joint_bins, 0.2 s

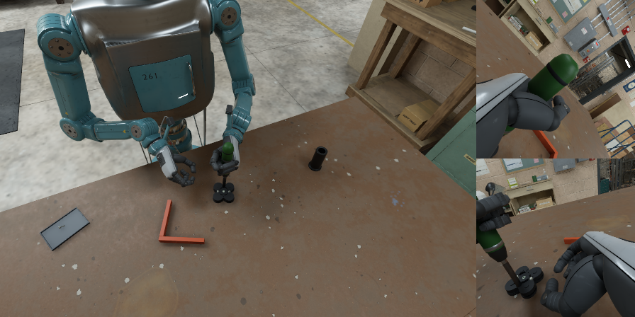R joints 6 18 -43 125 -20 -54 99, 436 -14 63, 37 72 -59, 89 -45 1, 5, tips 18 33 106, 18 62 108, 6 43 74. L joints 11 17 -26 115 38 -24 77, 496 11 164, 22 -98 2, -97 -21 15, 0, tips 35 -64 102, 20 -38 67, 5 -38 66. Torso joints 254. Base. Camera 893 -102 744, -54 28 -79, 43 90 3

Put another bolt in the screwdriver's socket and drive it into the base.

141 149 127 136 156 123 109 12 128 128 128 128 128 128 128 128 128 135 144 122 121 159 147 135 0 128 128 128 128 128 128 128 128 128 128 128 128 128
